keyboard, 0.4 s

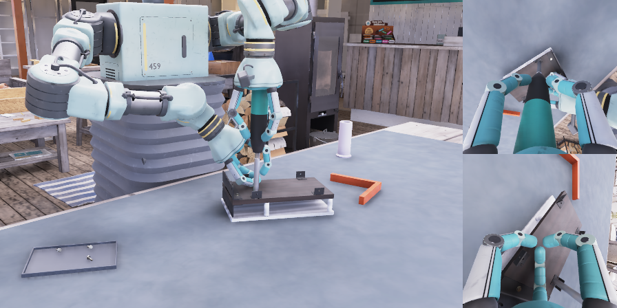R 71 332 1009, 69 72 3, 39 -34 -85, 11, tips 0 -14 133, 12 7 133, -12 7 133. L 54 202 910, 0 100 0, -99 0 -16, 31, tips 0 20 147, 21 -12 147, -22 -12 147. Base. Camera 389, 0 26 96, 100 -1 0

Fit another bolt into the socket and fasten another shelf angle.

R> z6 middle 1 -1 -1 L> a4 r3 x14
